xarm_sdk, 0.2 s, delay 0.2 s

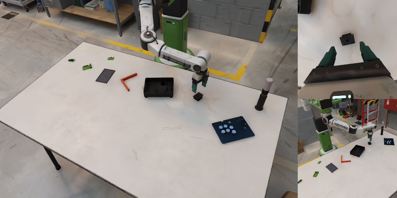R 610 497 859, 4 -1 -100, -91 40 -4, 74. Base. Camera 1633 824 1897, -56 -40 -73, -49 86 -9
arm.set_servo_cartesian([609.6, 496.6, 859.2, -177.8, 0.1, -113.8])
arm.set_gripper_position(673)
base.move(0.0, 0.0, 0.0)

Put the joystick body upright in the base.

arm.set_servo_cartesian([611.7, 494.7, 839.3, -179.9, 0.0, -109.6])
